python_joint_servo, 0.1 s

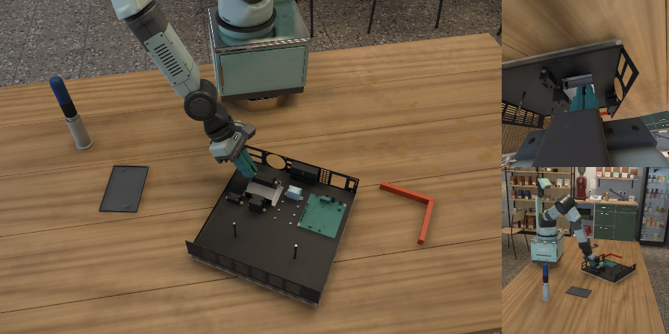R joints 56 58 35 129 56 0 31, 372 -81 68, 26 42 -87, -85 53 1, 5. Camera 1050 -164 892, -64 8 -76, 15 99 -2
arm.servo_j([0.981, 1.019, 0.615, 2.254, 0.986, -0.003, 0.533])
arm.gripper.move(0.005)

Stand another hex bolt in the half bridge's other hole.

arm.servo_j([0.982, 1.025, 0.615, 2.251, 0.984, -0.006, 0.532])
arm.gripper.move(0.006)
